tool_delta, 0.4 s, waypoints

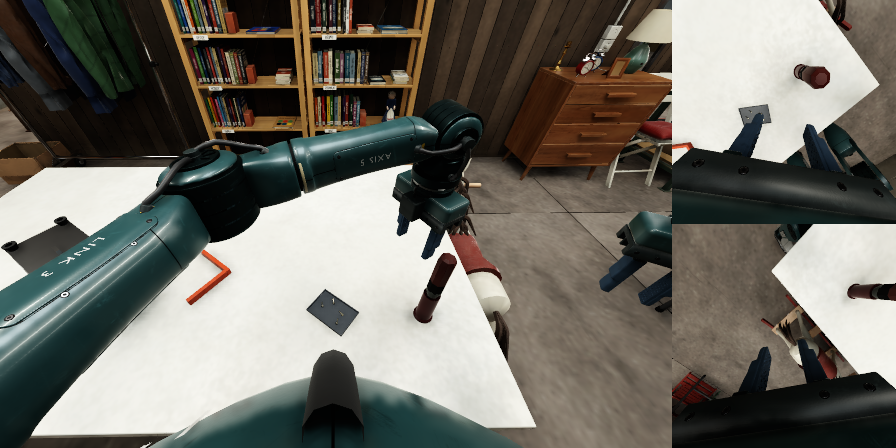R 448 345 222, 0 100 0, -87 0 49, 38. L 146 350 329, 0 100 0, 52 1 -86, 56. Base. Camera 632, 0 68 73, 100 0 0

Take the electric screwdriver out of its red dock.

R500500499500500501500 L500500500499501500500 B501458500
